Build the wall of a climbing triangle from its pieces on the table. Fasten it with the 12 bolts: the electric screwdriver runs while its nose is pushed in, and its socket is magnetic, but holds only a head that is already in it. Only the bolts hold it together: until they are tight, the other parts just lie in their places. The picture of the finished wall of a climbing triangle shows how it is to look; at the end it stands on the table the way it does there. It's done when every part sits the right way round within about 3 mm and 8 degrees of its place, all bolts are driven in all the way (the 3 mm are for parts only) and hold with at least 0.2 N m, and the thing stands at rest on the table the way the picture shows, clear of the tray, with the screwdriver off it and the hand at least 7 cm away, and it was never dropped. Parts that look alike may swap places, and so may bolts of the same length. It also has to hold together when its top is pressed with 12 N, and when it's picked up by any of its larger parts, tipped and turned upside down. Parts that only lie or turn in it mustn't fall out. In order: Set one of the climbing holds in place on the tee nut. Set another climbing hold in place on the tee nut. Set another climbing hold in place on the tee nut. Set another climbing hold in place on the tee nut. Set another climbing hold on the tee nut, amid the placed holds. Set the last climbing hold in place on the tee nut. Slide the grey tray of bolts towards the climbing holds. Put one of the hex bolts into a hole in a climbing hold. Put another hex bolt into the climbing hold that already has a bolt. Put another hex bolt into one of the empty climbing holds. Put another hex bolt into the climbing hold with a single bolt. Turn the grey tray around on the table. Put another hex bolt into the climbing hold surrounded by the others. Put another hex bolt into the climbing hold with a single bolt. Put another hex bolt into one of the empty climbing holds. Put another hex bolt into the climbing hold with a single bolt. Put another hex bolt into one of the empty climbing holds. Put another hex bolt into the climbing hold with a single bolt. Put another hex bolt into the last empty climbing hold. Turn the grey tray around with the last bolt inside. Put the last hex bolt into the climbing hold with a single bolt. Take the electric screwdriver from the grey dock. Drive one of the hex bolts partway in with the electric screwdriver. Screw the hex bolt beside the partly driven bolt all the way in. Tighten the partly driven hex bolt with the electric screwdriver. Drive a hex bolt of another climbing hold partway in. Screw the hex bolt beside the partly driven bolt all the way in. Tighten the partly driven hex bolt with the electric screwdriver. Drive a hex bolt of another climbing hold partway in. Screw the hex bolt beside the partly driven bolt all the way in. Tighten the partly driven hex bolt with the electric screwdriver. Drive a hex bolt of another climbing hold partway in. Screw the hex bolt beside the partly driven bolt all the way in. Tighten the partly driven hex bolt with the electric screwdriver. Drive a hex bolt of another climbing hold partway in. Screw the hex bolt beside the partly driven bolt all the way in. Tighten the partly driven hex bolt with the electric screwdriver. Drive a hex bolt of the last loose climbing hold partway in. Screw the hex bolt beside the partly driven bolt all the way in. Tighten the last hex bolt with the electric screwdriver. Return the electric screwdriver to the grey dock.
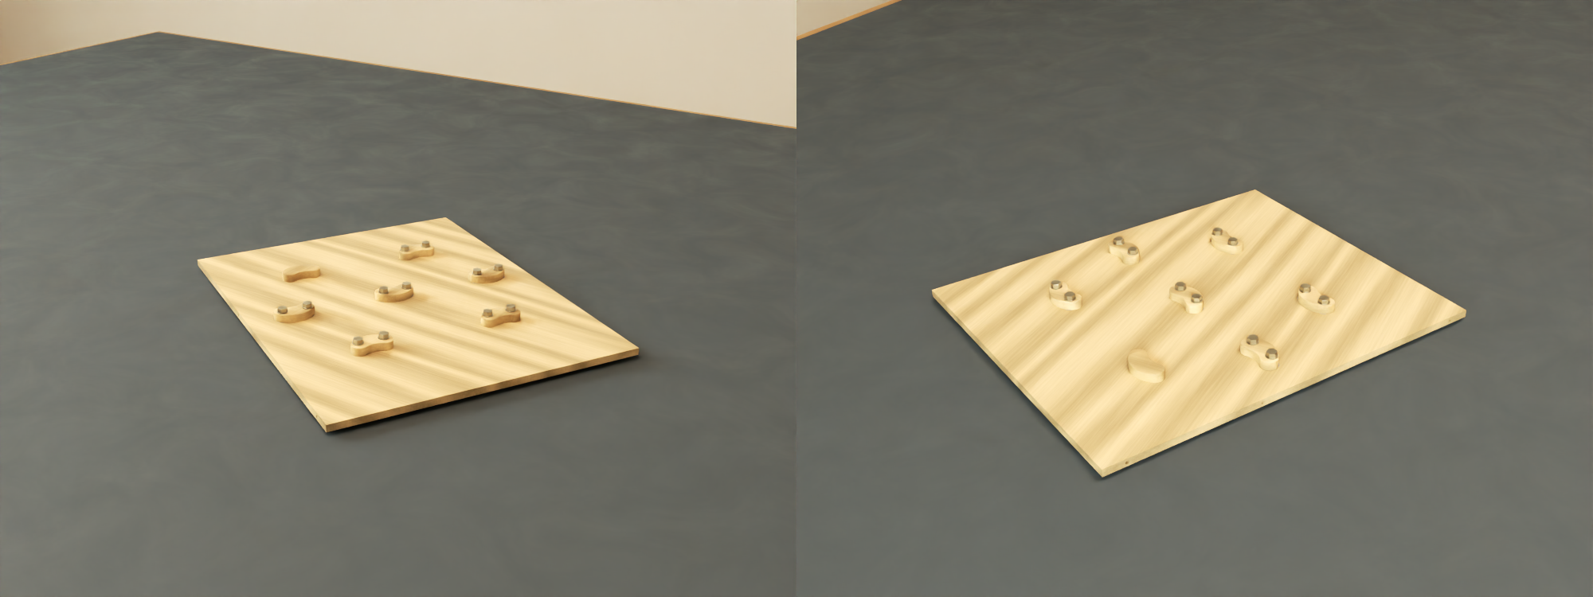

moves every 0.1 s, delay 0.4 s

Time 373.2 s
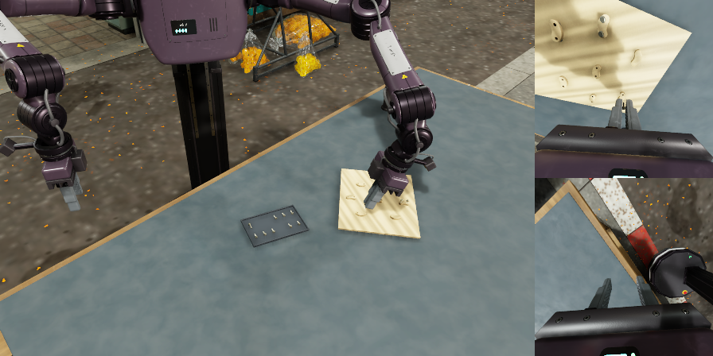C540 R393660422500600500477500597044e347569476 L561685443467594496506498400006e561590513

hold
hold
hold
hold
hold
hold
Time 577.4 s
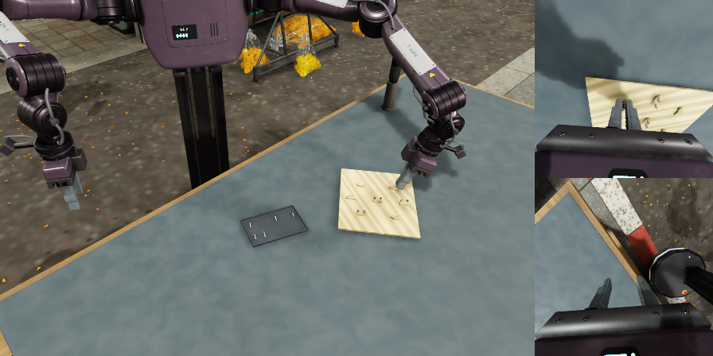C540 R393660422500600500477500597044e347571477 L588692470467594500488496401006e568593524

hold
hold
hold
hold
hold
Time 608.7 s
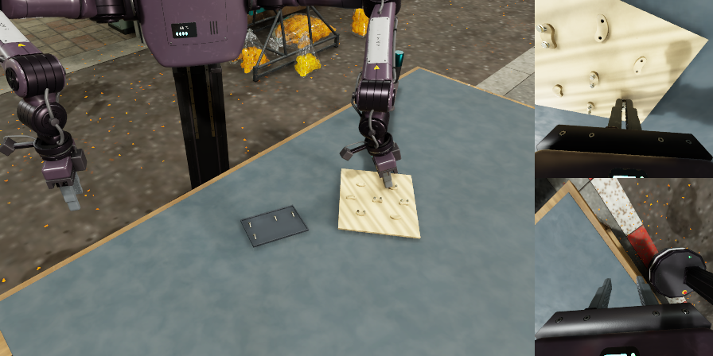C540 R393660422500600500477500597044e347570476 L581691470533594504494497600006e570583527

L500499501
hold
hold
hold
hold
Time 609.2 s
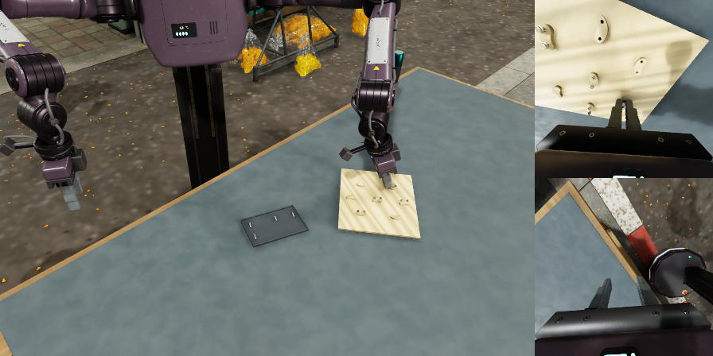C540 R393660422500600500477500597044e347570476 L581691470533594504494497600006e570583527

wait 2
L500500500
L500501500
L499502500
L499502501
hold
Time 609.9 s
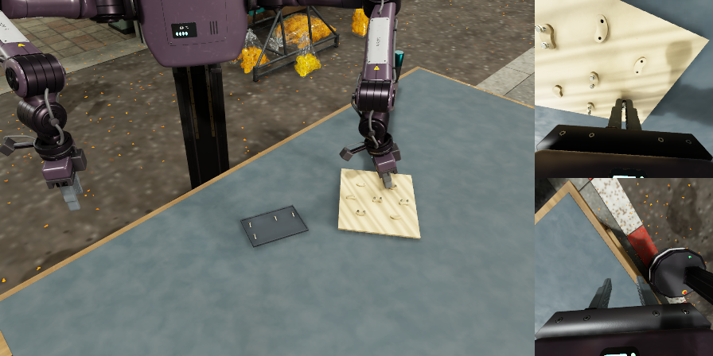C540 R393660422500600500477500597044e347570476 L581691470533594504494497600006e570583527

L500500502
hold
hold
hold
L499500501
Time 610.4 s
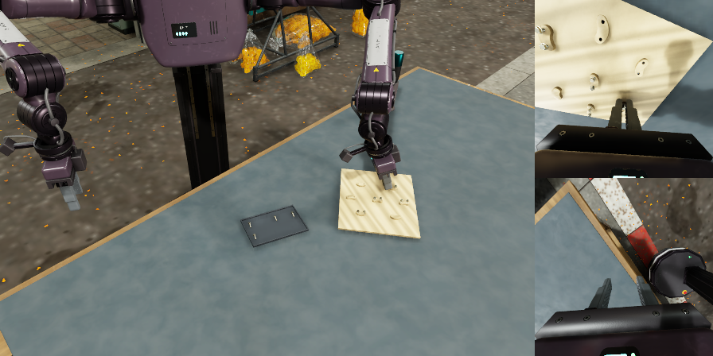C540 R393660422500600500477500597044e347570476 L581692470533594504494498600006e570584527

L499500501
hold
hold
hold
hold
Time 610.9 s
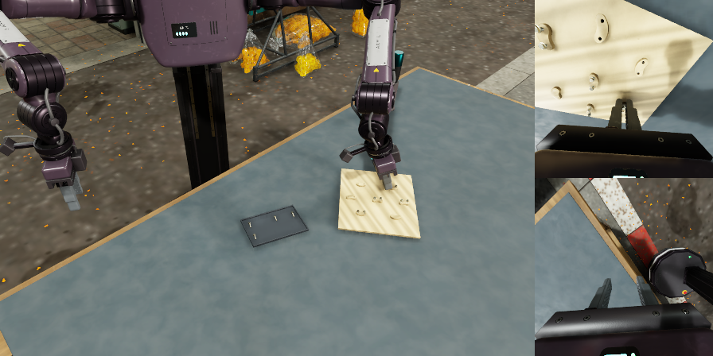C540 R393660422500600500477500597044e347570476 L581692470533594504494498600006e570584527

hold
hold
hold
hold
hold
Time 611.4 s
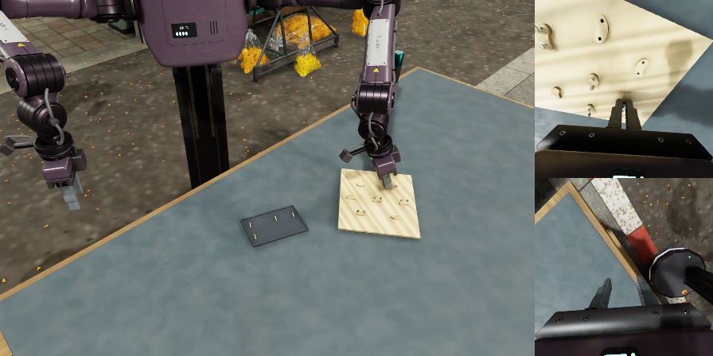C540 R393660422500600500477500597044e347570476 L581692470533594504494498600006e570584527

hold
hold
hold
hold
hold
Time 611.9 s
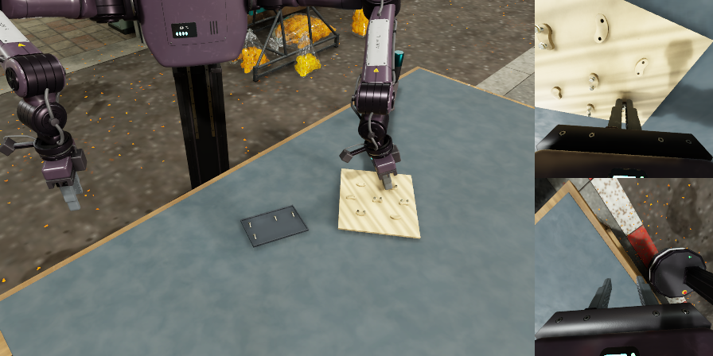C540 R393660422500600500477500597044e347570476 L581692470533594504494498600006e570584527

hold
hold
hold
hold
hold
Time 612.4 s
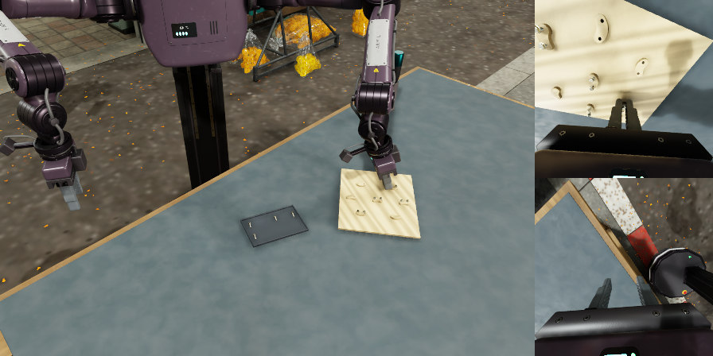C540 R393660422500600500477500597044e347570476 L581692470533594504494498600006e570584527

hold
hold
hold
hold
hold
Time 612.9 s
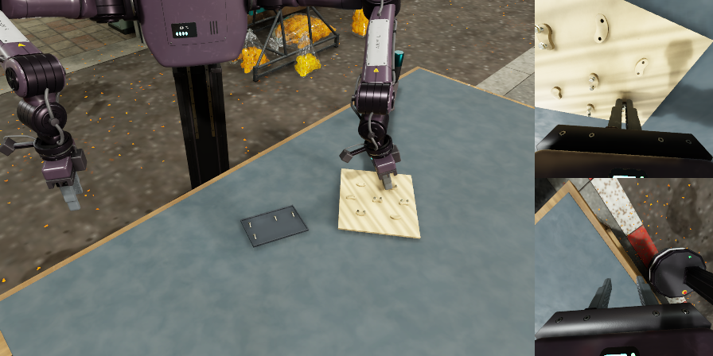C540 R393660422500600500477500597044e347570476 L581692470533594504494498600006e570584527

hold
hold
hold
hold
hold
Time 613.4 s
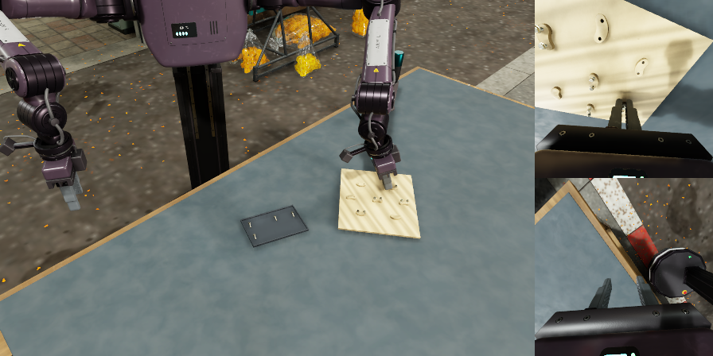C540 R393660422500600500477500597044e347570476 L581692470533594504494498600006e570584527

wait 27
L499500501500500501514
L499500501500500501507
hold
hold
L500496501
L500490501
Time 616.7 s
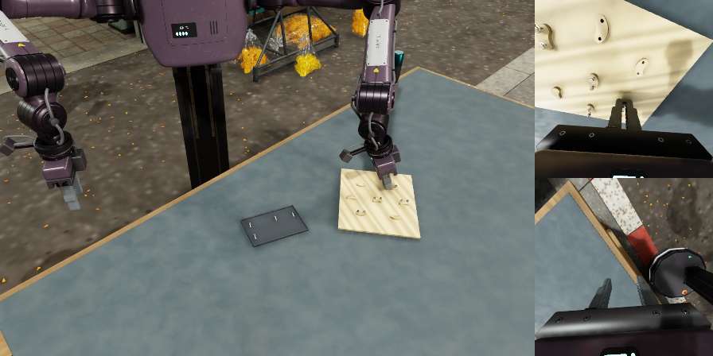C540 R393660422500600500477500597044e347570476 L581692470533594504494497600006e570584527

L499482501499499500500
L497473500498498500500
L492473498495495500500
L485482495491491500500
L478492493487487500500
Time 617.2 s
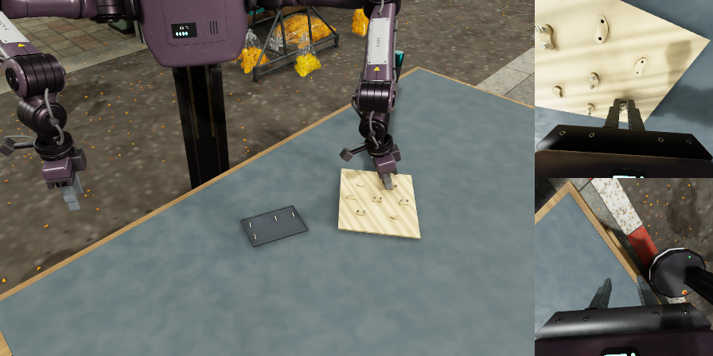C540 R393660422500600500477500597044e347570476 L581691470532595504494497600013e570583527

L472497491484484501500
L468500490482482501500
L467500489481482502500
L467500488481482504500
L469500489481482505500e498503494
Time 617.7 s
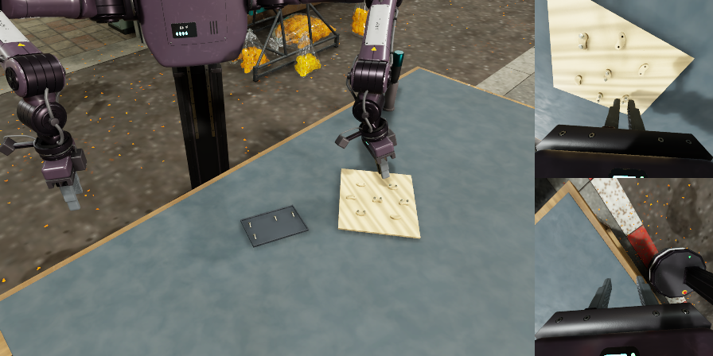C540 R393660422500600500477500597044e347570476 L575680468532595496481511598013e572580533

L469499489481483505500
L469498490481483506500
L470499491481483508500
L470500491481483508500
L469499490482484509500
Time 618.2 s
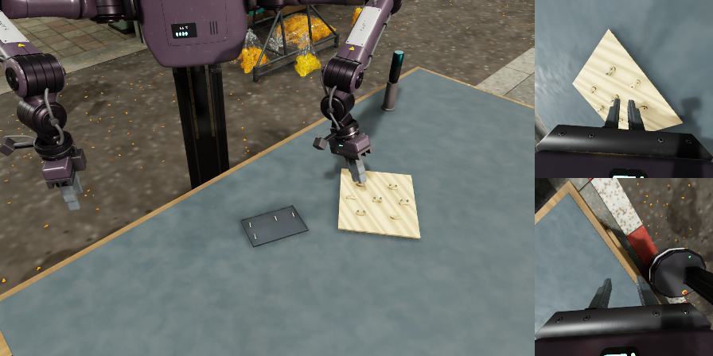C540 R393660422500600500477500597044e347570477 L557681461533591474449540576013e573582533

L468498490482484510500
L467498490481485511500
L467498490481485511500
L468498491481486512500
L468499491481487513500
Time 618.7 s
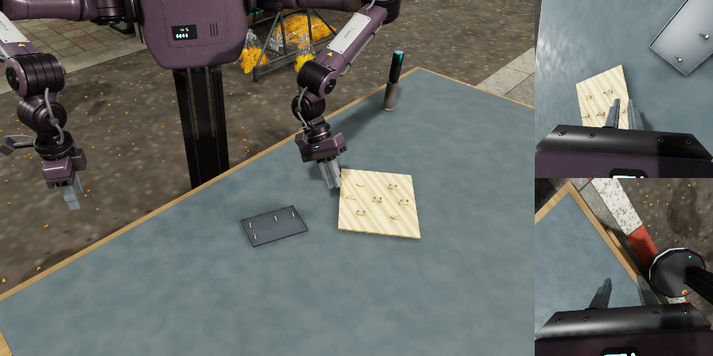C540 R393660422500600500477500597044e347571477 L540680455532582453423552538013e571587529

L469498490481487513500e490513487
L469496489482487514500
L470496490482489514500
L471498492483491514500
L476501492485492512500
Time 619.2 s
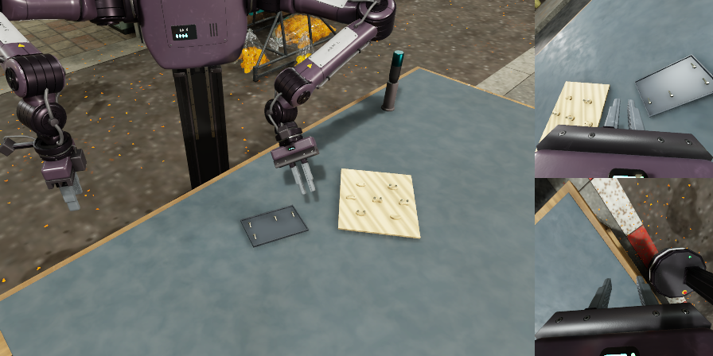C540 R392660422500600500477500597044e347570477 L521680449531568433407536493013e566597521

L481510494489494510500
L487516496492496507500
L494519497496499503500
L499519498498500501500
L501516500
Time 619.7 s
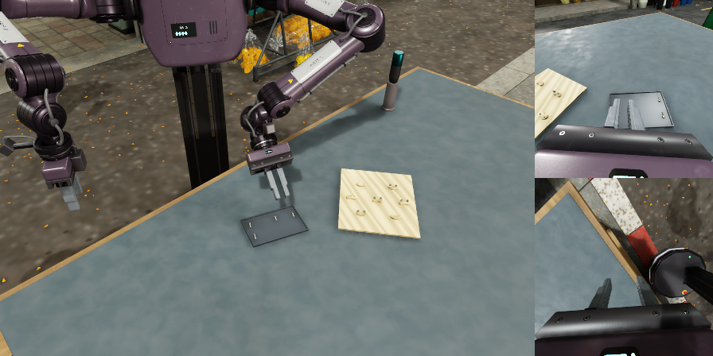C540 R392660422500600500477500597044e347570476 L507679444531554422405509469013e558597511

L501511502
hold
L500501501
hold
hold
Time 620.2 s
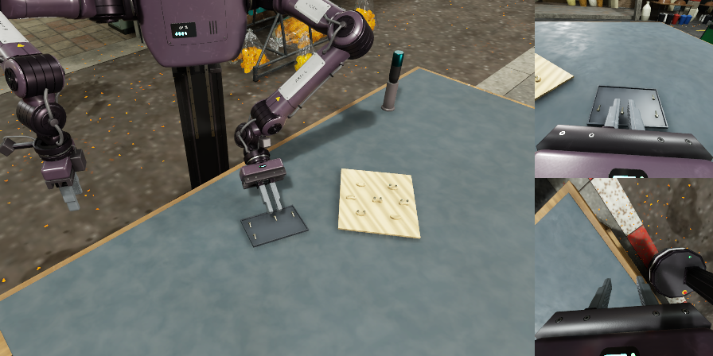C540 R392660422500600500477500597044e347570476 L503689442530549418406500465013e548598501

hold
hold
hold
hold
hold
L501499501
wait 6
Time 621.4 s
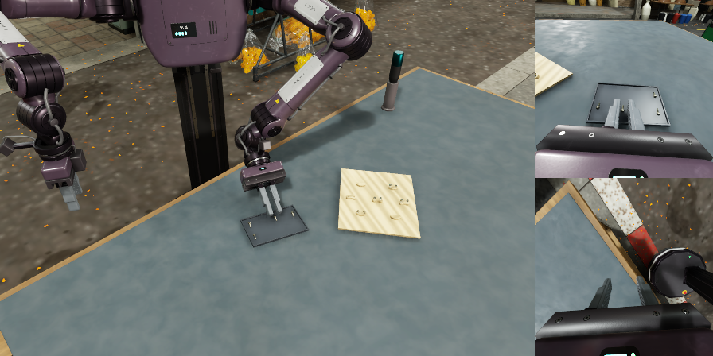C540 R392660422500600500477500597044e347570476 L503690442530550419406500466013e548598501

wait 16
L501501502
L501504502
L500505502
L500505502501501501500
L500504502
L501501501500500500500
hold
hold
hold
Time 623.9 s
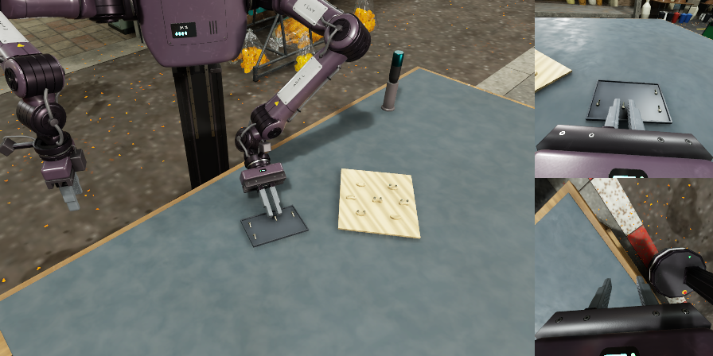C540 R392660422500600500477500597044e347570476 L503692442529550419406500466013e547598500

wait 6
L501500500
L501500499
hold
hold
L500500501500500500497
L500500501500500500497
L501500501500500500497
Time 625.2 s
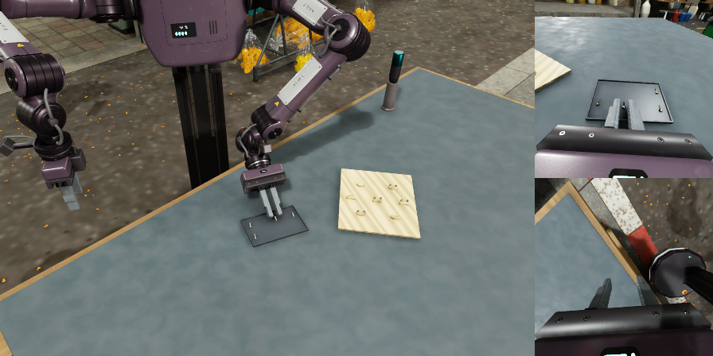C540 R392660422500600500477500597044e347570476 L503693442529550419406500466013e547598500

L501501501500500500506
hold
L500501501500500500497
hold
hold
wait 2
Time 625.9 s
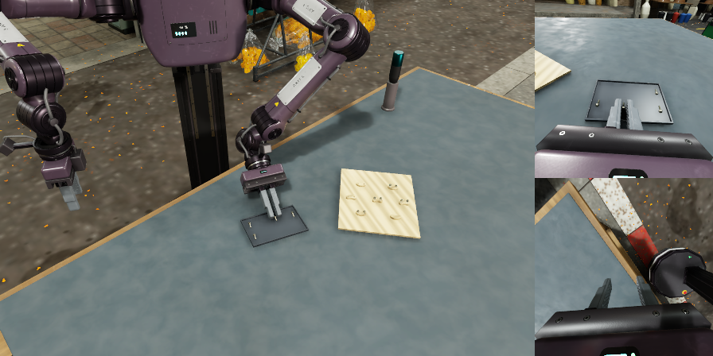C540 R392660422500600500477500597044e347570476 L503693442529550418406500466009e546598500

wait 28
L501497502
L501492502
L501481501
L501469501501500500500
L504468502503502497500
L508476504505504494500
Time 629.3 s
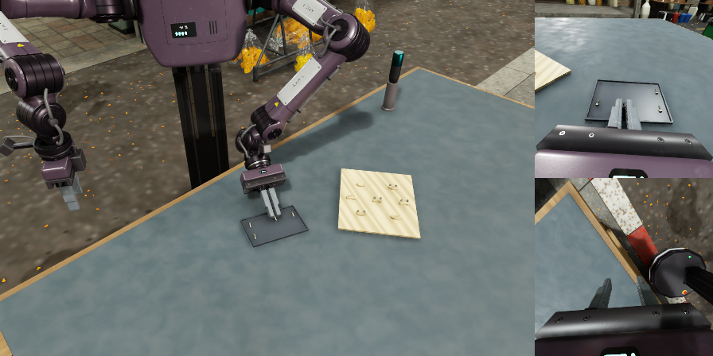C540 R392660422500600500477500597044e347570476 L503692442529550419406500466006e547598501

L511486505508506490500
L513496505512508487500
L515500506515510485500
L517501507516512484500
L518500507515513485500
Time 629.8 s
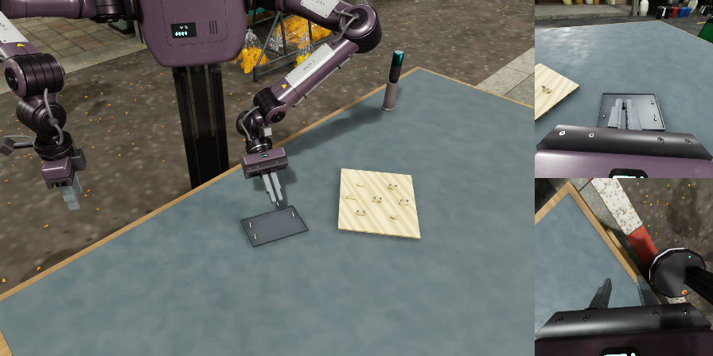C540 R392660422500600500477500597044e347570476 L505679443529552420405506469006e556596508

L517500507515513485500
L517501507516513485500
L518502507516514486500
L518501507516514487500
L518502508516514487500
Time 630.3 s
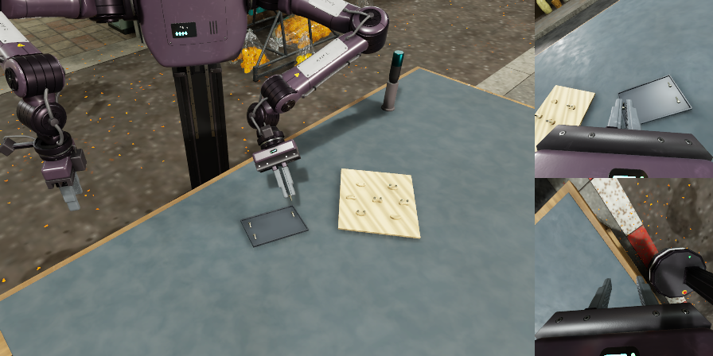C540 R392660422500600500477500597044e347570476 L513679446530565430407537495006e563600518

L517502507516515487500
L517501507516516488500
L517500507516517489500
L517500507517517490500
L517500507517517491500
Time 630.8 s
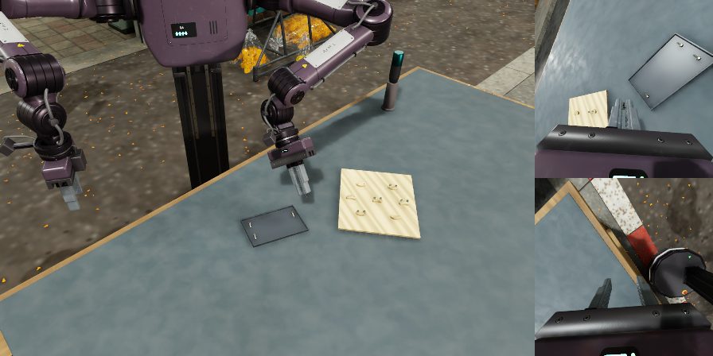C540 R392660422500600500477500597044e347570476 L523680449532576443424556533006e565595519

L517500508516517491500
L517500508516517492500
L516499508516518492500
L516500508516519493500
L516500508516519494500
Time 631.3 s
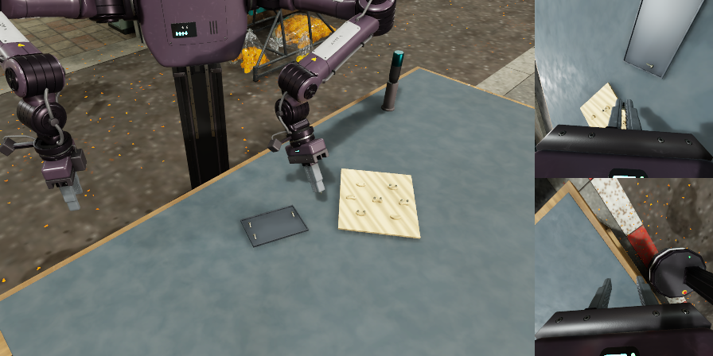C540 R392660422500600500477500597044e347570476 L532680452532585458453552571006e566589520

L516499508516518495500
L516498508517519495500
L516499508516518496500e497492495
Re503501498 L516499508514517497500
L513503507511514498500e497497496
